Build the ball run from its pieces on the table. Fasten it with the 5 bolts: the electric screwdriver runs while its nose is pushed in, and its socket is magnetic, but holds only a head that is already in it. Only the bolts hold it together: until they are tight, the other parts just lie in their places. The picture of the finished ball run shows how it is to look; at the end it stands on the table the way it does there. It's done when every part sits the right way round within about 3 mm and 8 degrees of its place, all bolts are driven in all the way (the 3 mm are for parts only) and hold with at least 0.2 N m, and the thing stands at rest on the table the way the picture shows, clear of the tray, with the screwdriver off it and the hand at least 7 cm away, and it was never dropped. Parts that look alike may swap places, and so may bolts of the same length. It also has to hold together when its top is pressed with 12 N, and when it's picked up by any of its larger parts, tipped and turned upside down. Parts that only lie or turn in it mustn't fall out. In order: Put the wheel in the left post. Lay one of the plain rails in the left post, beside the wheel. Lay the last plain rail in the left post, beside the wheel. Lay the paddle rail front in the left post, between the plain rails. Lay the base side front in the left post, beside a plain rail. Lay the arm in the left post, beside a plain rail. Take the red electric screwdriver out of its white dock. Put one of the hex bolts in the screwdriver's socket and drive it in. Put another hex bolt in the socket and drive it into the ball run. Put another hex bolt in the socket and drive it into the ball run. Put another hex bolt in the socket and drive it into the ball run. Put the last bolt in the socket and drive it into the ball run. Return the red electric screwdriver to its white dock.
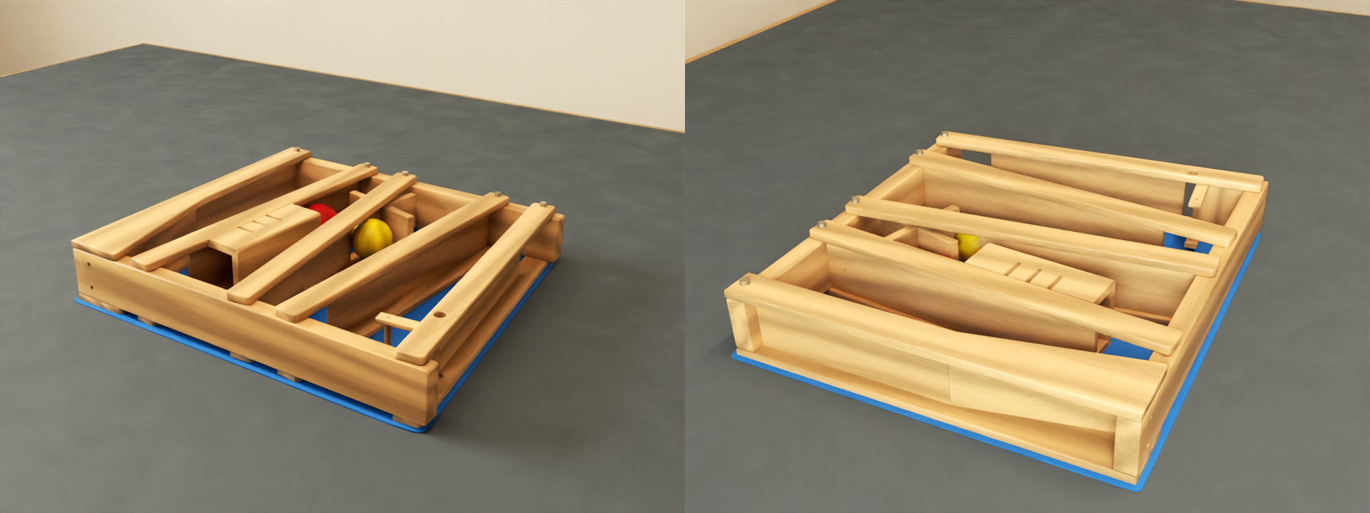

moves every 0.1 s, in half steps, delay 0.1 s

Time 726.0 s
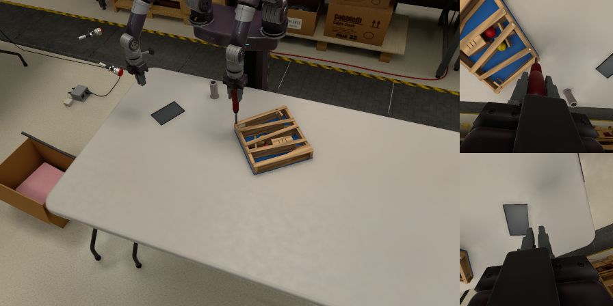C552 R381797595500600500424500565012e413691633 L492788555498600496411500546034e516681600

hold
Le501514502
Re499502498
R503498501 Le499510498
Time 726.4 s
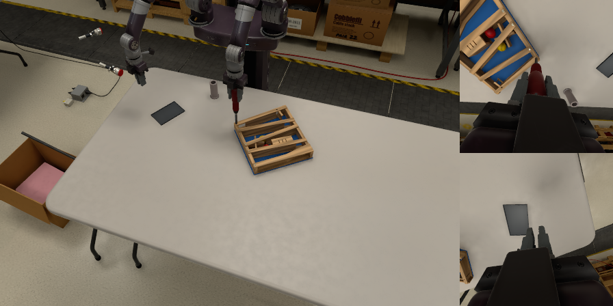C552 R381797595500600500424500565012e414692634 L492788555498600496411500546034e516681600

hold
hold
hold
hold
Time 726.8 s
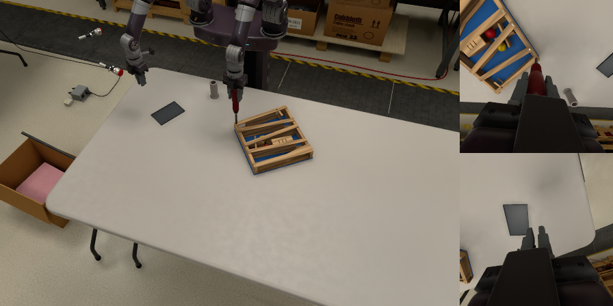C552 R381797595500600500424500565012e413692633 L492788555498600496411500546034e516681600

hold
hold
hold
hold
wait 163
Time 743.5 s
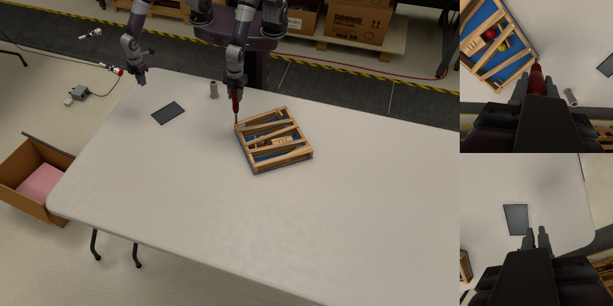C552 R381797595500600500424500565012e413692633 L492788555498600496411500546034e516681600

hold
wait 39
L501506502
L501504502
L501500502
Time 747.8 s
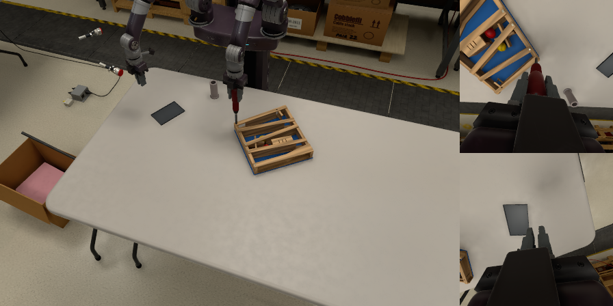C552 R381797595500600500424500565012e413692633 L492788555498600496411500546034e516681600

L501496502
L501492502
L499486503
L499476503
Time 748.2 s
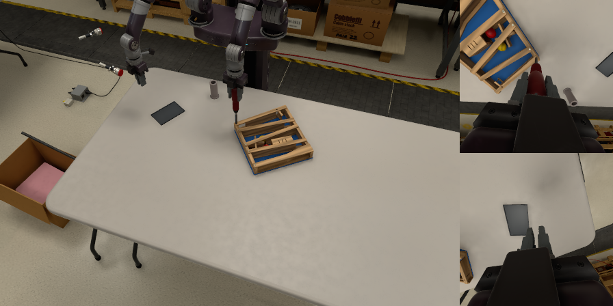C552 R381797595500600500424500565012e413691633 L492787555497600496411500546034e517680601

L497464507
L491462518500504500500
L479460533500510500500
L466462547500516500500
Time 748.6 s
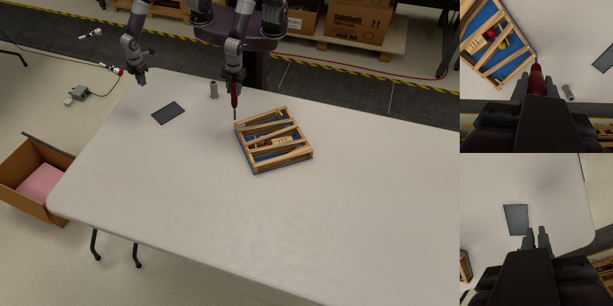C552 R381797595500600500424500565012e413691634 L490780557497600496412499548034e517677605

L455466562500520500500
L447470572500524500500
L441472578501528502500
L441474580503530501500
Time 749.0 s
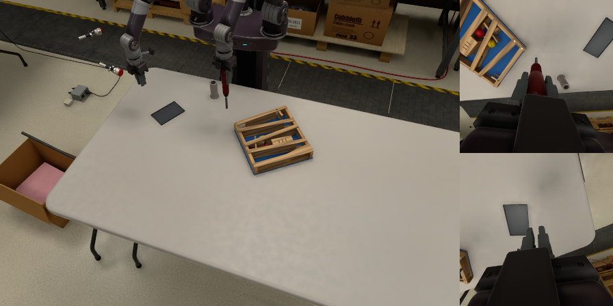C552 R381797595500600500424500565012e413691633 L478773573497600496423500564034e515671616

L441474580503530501500
L438474580501530502500
L440474579500528500500
L450478569500526500500
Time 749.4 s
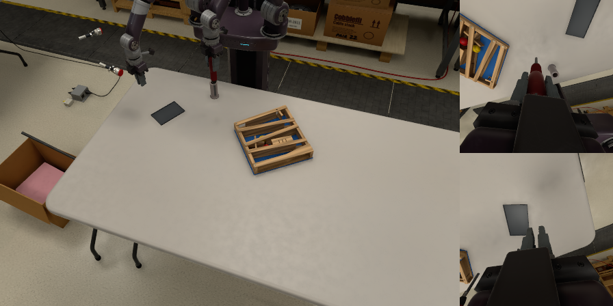C552 R381797595500600500424500565012e413691633 L465768590497600497439500579034e512669625

L460482555501522502500
L474488537501516502500
L486492522501510502500
L493494512
